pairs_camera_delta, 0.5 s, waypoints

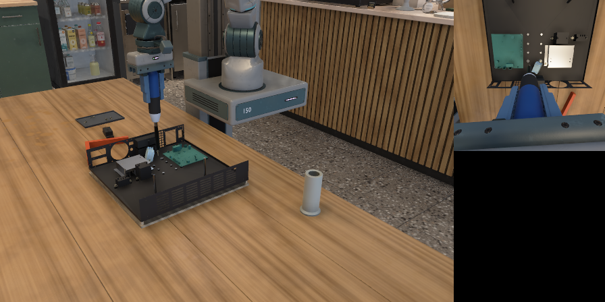R -197 -147 1097, 0 91 42, -73 29 -62, 32. Base. Camera 1304, 0 -90 -43

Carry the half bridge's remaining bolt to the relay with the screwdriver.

position x=-2 y=+9 z=+5 rotation rx=+0.3 ry=+0.0 rz=+0.1 grip=-32 | base forward=+0 left=+0 turn_left=+0.0
